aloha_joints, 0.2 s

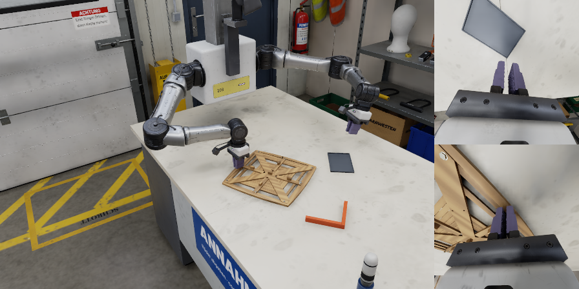R joints 69 46 -87 121 -109 87 -17, 417 -178 30, 0 0 -100, -100 -2 0, 5. L joints 83 45 -83 78 99 -87 -74, 604 284 131, -7 -25 -97, -96 28 0, 12. Torso joints 233. Base. Camera 1524 -851 896, -77 40 -51, 49 87 -6
[1.442, 0.783, -1.447, 1.355, 1.728, -1.510, -1.296, 0.12, 1.196, 0.807, -1.512, 2.110, -1.902, 1.519, -0.289, 0.06, 0.233, 0.000, 0.000, 0.000]

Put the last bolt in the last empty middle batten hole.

[1.443, 0.783, -1.447, 1.355, 1.728, -1.511, -1.296, 0.12, 1.193, 0.808, -1.514, 2.109, -1.906, 1.516, -0.290, 0.21, 0.232, 0.000, 0.000, 0.000]
